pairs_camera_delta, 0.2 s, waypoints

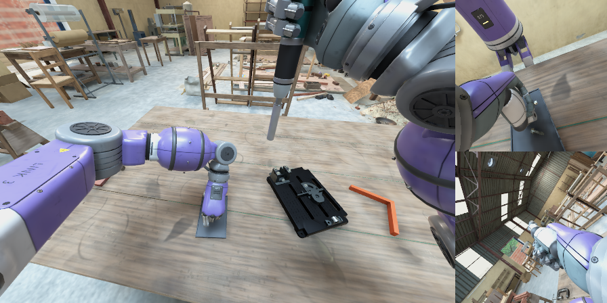R 24 -189 175, -97 -22 4, 20 -76 62, 0, tips 54 100 78, 22 35 61, 5 32 59, -12 29 54. L -68 211 499, -20 73 66, -2 -67 74, 0, tips 18 -40 106, 19 -54 108, 6 -45 63, -10 -43 56. Base. Head 10 42. Camera 518, 0 -74 -67

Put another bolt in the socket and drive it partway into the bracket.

R: position x=+0 y=+0 z=-1 rotation rx=+0.0 ry=+0.2 rz=-0.2 thumb thumb_x=+0 thumb_y=+0 thumb_z=+0 index index_x=+0 index_y=+2 index_z=-1 middle middle_x=+0 middle_y=+4 middle_z=-3 ring ring_x=+0 ring_y=+3 ring_z=-3 | L: position x=+0 y=+0 z=+0 thumb thumb_x=+0 thumb_y=-3 thumb_z=-1 index index_x=+1 index_y=+3 index_z=-2 middle middle_x=+0 middle_y=+0 middle_z=+0 ring ring_x=+0 ring_y=+0 ring_z=+0 | base forward=+0 left=+0 turn_left=+0.0
